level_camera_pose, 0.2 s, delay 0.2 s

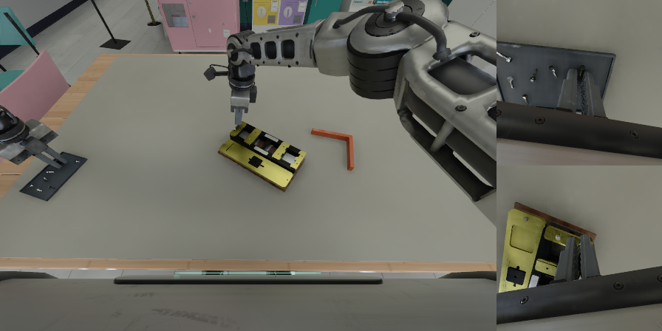R -32 402 439, -10 99 -1, 0 1 100, 6. L -579 451 306, 0 100 0, 40 0 92, 8. Base. Head 0 57. Camera 466, 0 84 55, 100 0 0
R492600360490599499500501600006 L355613327500600500540500592008 B500500500 E500500

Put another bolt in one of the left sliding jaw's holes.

R492601360490599499500501600000 L355613327500600500540500592009
